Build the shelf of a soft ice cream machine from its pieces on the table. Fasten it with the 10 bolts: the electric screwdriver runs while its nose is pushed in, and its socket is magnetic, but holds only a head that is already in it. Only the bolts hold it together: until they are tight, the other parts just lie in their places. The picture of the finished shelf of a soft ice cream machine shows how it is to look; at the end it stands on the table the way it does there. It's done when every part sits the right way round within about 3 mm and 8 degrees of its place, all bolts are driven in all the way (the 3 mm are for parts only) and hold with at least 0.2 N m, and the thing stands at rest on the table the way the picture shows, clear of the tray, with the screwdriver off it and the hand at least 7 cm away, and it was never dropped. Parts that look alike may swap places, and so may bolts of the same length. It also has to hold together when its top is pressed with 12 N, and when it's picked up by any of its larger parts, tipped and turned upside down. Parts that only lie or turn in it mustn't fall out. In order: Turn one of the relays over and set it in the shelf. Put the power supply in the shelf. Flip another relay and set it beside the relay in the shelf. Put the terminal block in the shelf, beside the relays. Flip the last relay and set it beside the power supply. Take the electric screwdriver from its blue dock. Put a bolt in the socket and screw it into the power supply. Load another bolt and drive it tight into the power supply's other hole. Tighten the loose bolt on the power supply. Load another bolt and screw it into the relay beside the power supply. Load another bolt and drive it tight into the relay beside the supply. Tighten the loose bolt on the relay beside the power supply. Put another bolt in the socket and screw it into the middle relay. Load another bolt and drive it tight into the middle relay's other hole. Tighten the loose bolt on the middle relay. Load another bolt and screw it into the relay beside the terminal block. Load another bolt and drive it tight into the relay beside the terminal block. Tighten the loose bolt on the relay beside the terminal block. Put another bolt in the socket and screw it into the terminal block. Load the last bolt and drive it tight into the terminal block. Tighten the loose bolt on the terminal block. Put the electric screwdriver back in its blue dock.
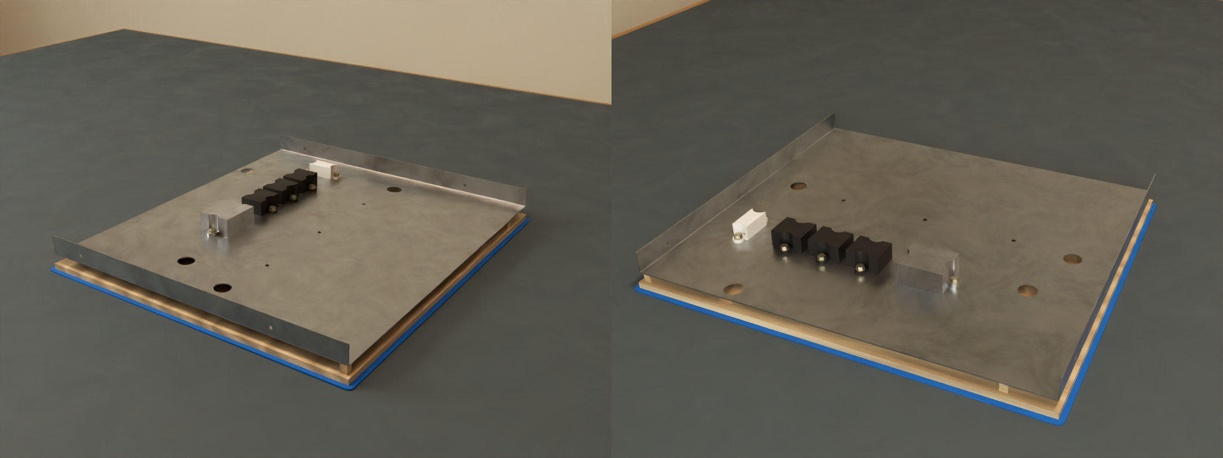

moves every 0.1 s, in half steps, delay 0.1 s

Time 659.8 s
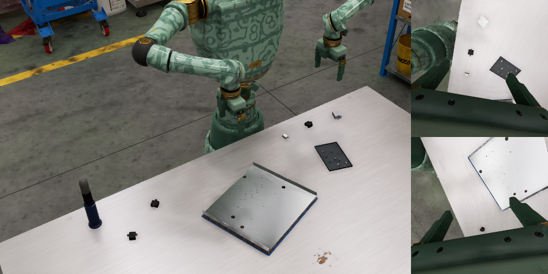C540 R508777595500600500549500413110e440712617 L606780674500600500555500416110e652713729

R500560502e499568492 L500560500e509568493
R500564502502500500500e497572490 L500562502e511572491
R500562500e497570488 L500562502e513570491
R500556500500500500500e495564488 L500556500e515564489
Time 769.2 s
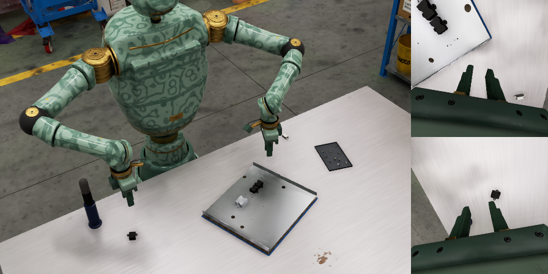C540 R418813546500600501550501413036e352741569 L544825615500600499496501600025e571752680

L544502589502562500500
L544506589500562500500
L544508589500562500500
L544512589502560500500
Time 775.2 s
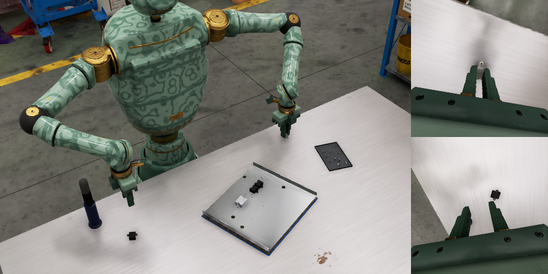C540 R418813546500600501550501413036e352741569 L564841657500600500583500556012e571745716

L476452440500492500500
L463466417500488500500
L460474407500488500500
L460478409500488500500e508510410
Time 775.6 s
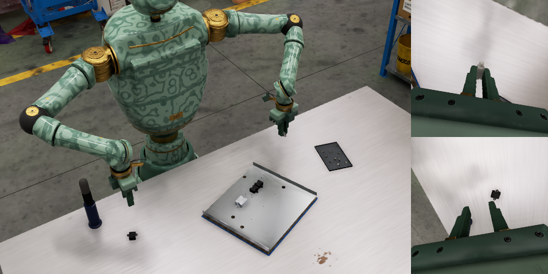C540 R418813546500600501550501413036e352741569 L559831644500600499579500561012e573745709

L460482407500488500500
L462486405498488500500
L458492403498488500500
L454498403498488500500
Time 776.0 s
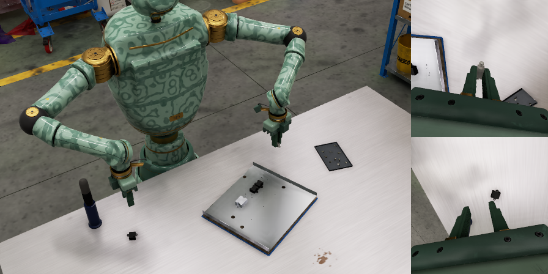C540 R418813546500600501550501413036e352741569 L551827623500600500573500568012e573748688

L456502405498488500500
L460508409500488500500
L467520422498490500500
L474532438498492500500
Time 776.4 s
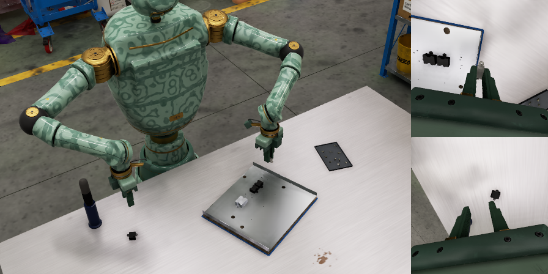C540 R418813546500600501550501413036e352741569 L541827602500600500567500575012e567752667

L486536465
L497534488
L502522500
L500508502
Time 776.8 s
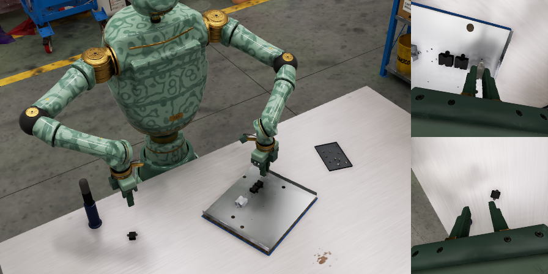C540 R418813546500600501550501413036e352741569 L537835593500600500564500577012e561757658

hold
hold
hold
hold
L500500500500498500500
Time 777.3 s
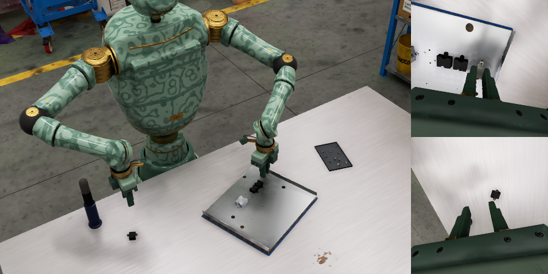C540 R418813546500600501550501413036e352741569 L537836593500600499564500577012e561758658

hold
hold
L500498502
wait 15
L500500500
L500506500
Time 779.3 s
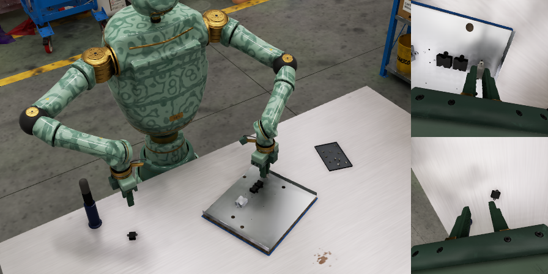C540 R418813546500600501550501413036e352741569 L537836593500600499563500577012e561758659

L500512502
L500516502
L500516500500500502500
L500514500
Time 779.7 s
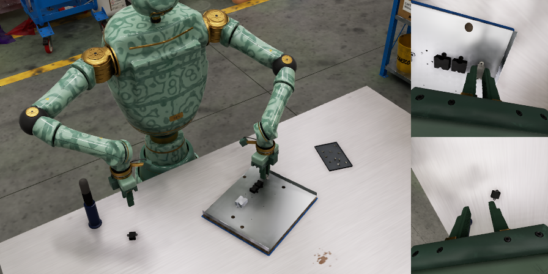C540 R418813546500600501550501413036e352741569 L537838593500600499563500577012e560759658

L500510500
L500506500
L502508500
L502510500
